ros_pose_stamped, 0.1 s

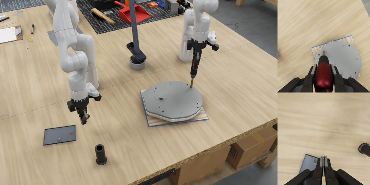R 379 -457 856, 6 -5 -100, 99 12 5, 2. L 368 149 976, 1 1 -100, 83 -56 0, 34. Camera 1199 -571 1741, -67 32 -67, 44 90 0
right_pose: {position: {x: 0.3787, y: -0.4572, z: 0.8559}, orientation: {x: 0.663, y: 0.747, z: 0.001, w: 0.037}}
right_gripper: {position: 0.0018}
left_pose: {position: {x: 0.3678, y: 0.1490, z: 0.9760}, orientation: {x: -0.884, y: -0.467, z: -0.005, w: 0.002}}
left_gripper: {position: 0.0336}

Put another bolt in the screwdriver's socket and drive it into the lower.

right_pose: {position: {x: 0.3843, y: -0.4036, z: 0.8608}, orientation: {x: 0.674, y: 0.737, z: 0.048, w: -0.018}}
right_gripper: {position: 0.0000}
left_pose: {position: {x: 0.3674, y: 0.1485, z: 0.9728}, orientation: {x: -0.885, y: -0.466, z: -0.005, w: 0.000}}
left_gripper: {position: 0.0196}
